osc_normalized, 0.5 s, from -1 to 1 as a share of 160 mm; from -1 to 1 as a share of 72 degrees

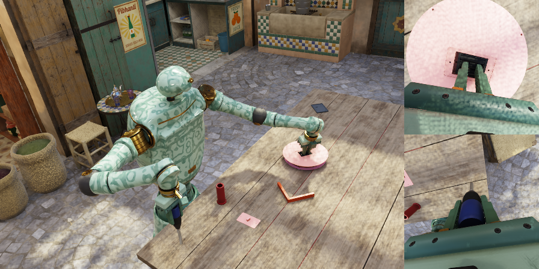R 446 -396 283, 0 0 -100, 1 -100 0, 37. L 540 494 47, -22 17 -96, 60 80 0, 16. Base. Camera 1146 -946 1173, -58 62 -54, 77 63 -11

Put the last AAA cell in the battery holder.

[0.000, 0.000, 0.000, 0.000, 0.000, 0.000, 0.63, 0.024, -0.022, -0.003, 0.000, 0.000, 0.000, 0.72, 0.000, 0.000, 0.000]
